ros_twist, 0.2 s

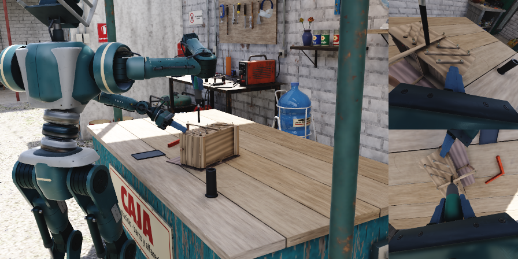R 503 -357 348, 13 -10 -99, 58 82 -1, 32. L 422 -312 169, 12 -87 -47, -99 -13 -1, 0. Base. Camera -1197 -972 599, 91 34 -24, 35 -94 -3

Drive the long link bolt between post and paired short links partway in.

right_twist: {linear: {x: 0.021, y: -0.012, z: 0.000}, angular: {x: 0.00, y: 0.00, z: 0.00}}
right_gripper: {position: 0.000}
left_twist: {linear: {x: 0.000, y: 0.000, z: 0.000}, angular: {x: 0.00, y: 0.00, z: 0.00}}
left_gripper: {position: 0.000}
cmd_vel: {linear: {x: 0.000, y: 0.000}, angular: {z: 0.00}}
